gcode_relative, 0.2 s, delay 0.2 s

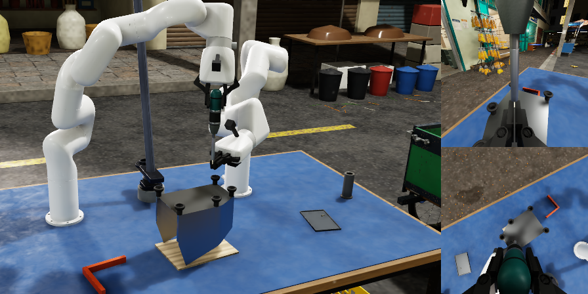R 392 63 477, 35 -18 -92, -47 -88 0, 34. L 381 82 276, 51 -84 -15, -85 -52 0, 2. Camera 1766 -600 882, -84 42 -34, 43 90 5

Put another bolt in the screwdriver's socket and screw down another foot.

T1 G91 G1 X0.0 Y0.0 Z0.0 A0.0 B0.0 C0.0 S0.2
T2 G91 G1 X0.0 Y0.0 Z0.0 A0.0 B0.0 C0.0 S16.0
